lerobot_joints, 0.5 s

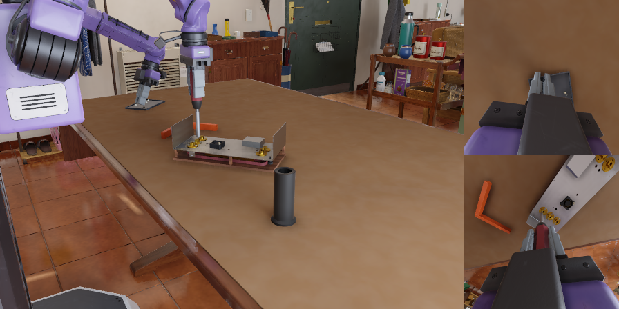R joints 158 -9 26 108 13 -57 46, 437 -59 925, 0 0 -100, -4 -100 0, 28. L joints 119 60 29 76 -23 -103 -129, 435 477 794, -41 -16 -90, -34 94 -1, 7. Torso joints 662. Base. Camera -7 -1072 1155, 45 82 -35, 88 -48 -2
{"right_j1.pos": 158.4, "right_j2.pos": -9.0, "right_j3.pos": 25.7, "right_j4.pos": 108.0, "right_j5.pos": 13.1, "right_j6.pos": -56.9, "right_j7.pos": 46.3, "right_grip.pos": 30, "left_j1.pos": 118.8, "left_j2.pos": 59.8, "left_j3.pos": 29.2, "left_j4.pos": 75.5, "left_j5.pos": -22.9, "left_j6.pos": -103.5, "left_j7.pos": -128.9, "left_grip.pos": 7, "t1.pos": 661.7, "forward.pos": 0.0, "left.pos": 0.0, "turn_left.pos": 0.0}

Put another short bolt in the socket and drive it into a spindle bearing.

{"right_j1.pos": 157.9, "right_j2.pos": -9.1, "right_j3.pos": 25.6, "right_j4.pos": 108.3, "right_j5.pos": 12.8, "right_j6.pos": -56.0, "right_j7.pos": 45.9, "right_grip.pos": 0, "left_j1.pos": 118.7, "left_j2.pos": 59.6, "left_j3.pos": 29.3, "left_j4.pos": 75.3, "left_j5.pos": -22.7, "left_j6.pos": -103.6, "left_j7.pos": -129.0, "left_grip.pos": 9, "t1.pos": 661.2, "forward.pos": 0.0, "left.pos": 0.0, "turn_left.pos": 0.0}
